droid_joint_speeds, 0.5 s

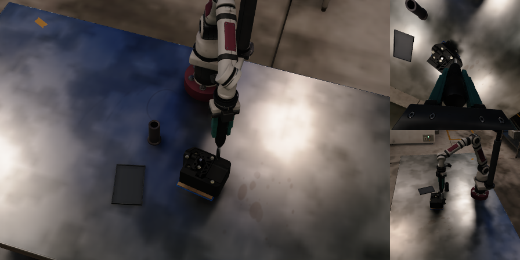R joints -20 19 96 -21 76 -32, 371 133 232, 1 1 -100, -50 87 0, 32. Camera 1371 277 1568, -59 -13 -80, -29 96 5

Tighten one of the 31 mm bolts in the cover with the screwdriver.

[0.00, 0.00, 0.02, 0.01, -0.03, 0.01, 0.99]
